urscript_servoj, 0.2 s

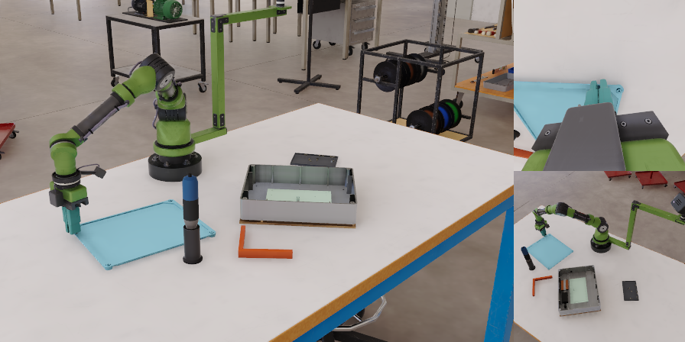R joints 41 52 -46 87 22 69 -30, 163 -458 30, -1 0 -100, -100 -6 1, 5. Camera 1523 -1155 803, -65 65 -39, 71 71 0
servoj([0.7126, 0.9128, -0.7972, 1.5140, 0.3865, 1.2127, -0.5160])
rq_move(240)

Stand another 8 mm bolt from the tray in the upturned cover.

servoj([0.7127, 0.9100, -0.7981, 1.5156, 0.3846, 1.2138, -0.5172])
rq_move(238)
